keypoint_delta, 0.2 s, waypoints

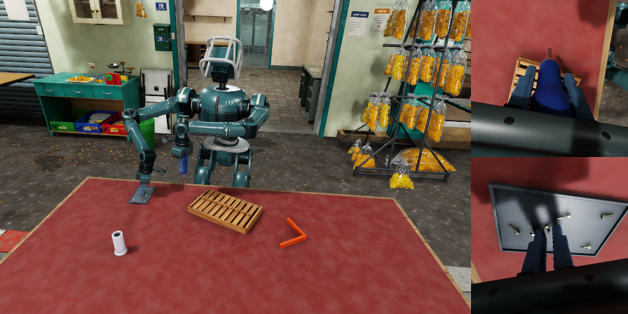R -459 848 1197, -23 97 -8, 31 0 -95, 10. L -226 668 1149, -1 100 0, 38 0 93, 36. Base. Camera 1625, 1 47 88, 100 -3 0

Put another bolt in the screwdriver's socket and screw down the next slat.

R500500500498500505501500496 L500499500487500467514500533
